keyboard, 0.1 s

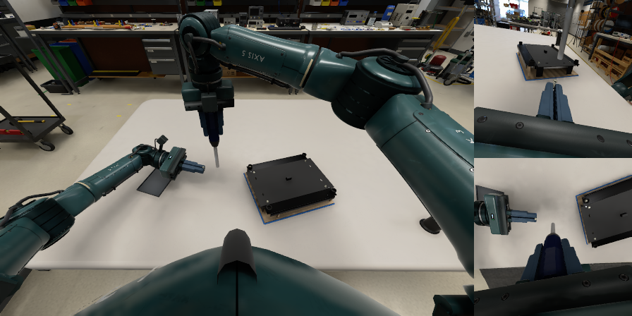R -64 266 371, 0 100 -1, 99 0 17, 29. L -126 442 387, 97 15 -17, -18 6 -98, 3. Base. Head 0 45. Camera 1289, 0 71 71, 100 0 0

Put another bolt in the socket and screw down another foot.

R> a1 x28 L> d12 s3 k1 l1 z3
